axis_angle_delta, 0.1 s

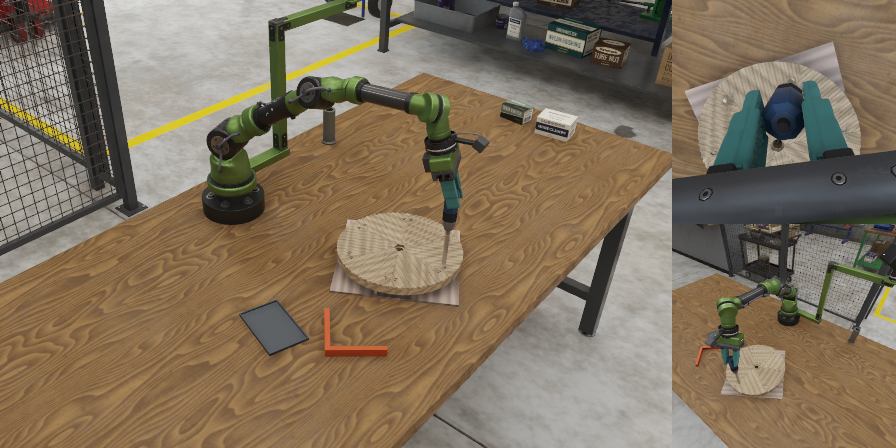R 611 118 238, 27 13 -95, 41 -91 -1, 31. Camera 1272 -1065 1079, -53 63 -57, 76 65 2

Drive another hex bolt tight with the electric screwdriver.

position: -1.7 2.4 0.5; rotation: 0.03 0.00 1.00 3.0; gripper: 0.0
